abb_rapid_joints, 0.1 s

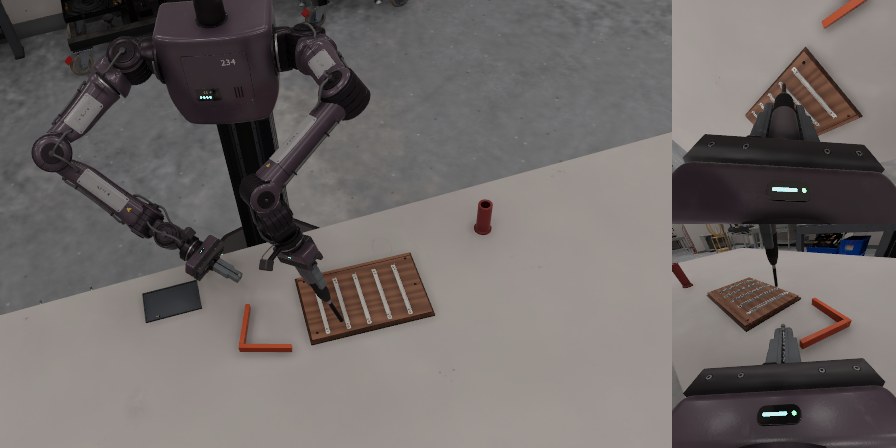R joints 61 45 -120 99 28 3 -119, 475 0 839, 48 83 -28, 86 -51 -1, 2. L joints 106 20 -124 83 -76 -2 110, 578 211 928, 19 35 -92, -61 -69 -39, 31. Torso joints 740. Base. Camera 1642 324 2324, -66 -3 -75, 3 100 -7
T_ROB_R: MoveAbsJ [61.0,44.8,-119.8,98.9,28.3,2.9,-119.1], vmax, fine, tool0;
T_ROB_R: g_MoveTo 1.8;
T_ROB_L: MoveAbsJ [105.7,20.0,-124.2,82.5,-76.1,-1.6,110.3], vmax, fine, tool0;
T_ROB_L: g_MoveTo 31.5;
Set_torso [740.4];
Set_base [0.0,0.0,0.0];

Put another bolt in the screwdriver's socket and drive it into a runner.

T_ROB_R: MoveAbsJ [61.2,44.9,-119.8,99.2,28.2,2.8,-119.1], vmax, fine, tool0;
T_ROB_R: g_MoveTo 0.3;
T_ROB_L: MoveAbsJ [111.3,20.7,-124.1,85.8,-74.8,7.3,111.4], vmax, fine, tool0;
T_ROB_L: g_MoveTo 0.0;
Set_torso [738.7];
